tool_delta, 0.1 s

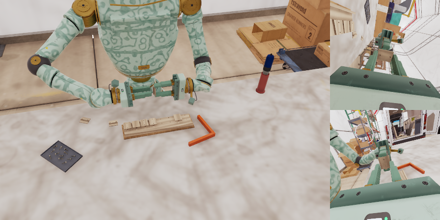R -71 776 935, 97 0 23, 23 1 -97, 26. L -33 776 943, -97 0 -22, 0 -100 -1, 40. Base. Camera 1711, 0 69 73, 100 0 0

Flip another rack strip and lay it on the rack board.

R495499479 L501498497505500506490
